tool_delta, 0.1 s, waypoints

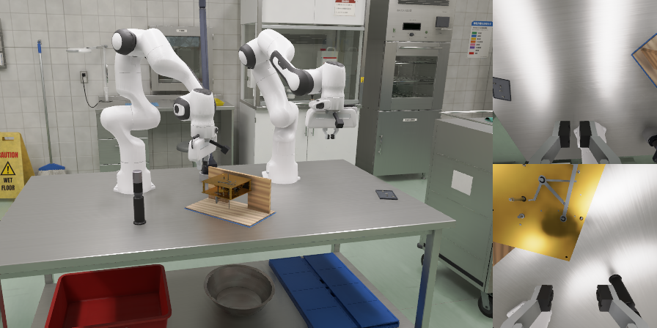R -161 455 1660, -1 100 0, -29 0 -96, 46. L 338 352 1734, 0 100 0, -99 0 -15, 10. Camera 663, 0 26 96, 100 -2 0

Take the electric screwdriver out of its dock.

R442546483500499495500 L479438540500500486501
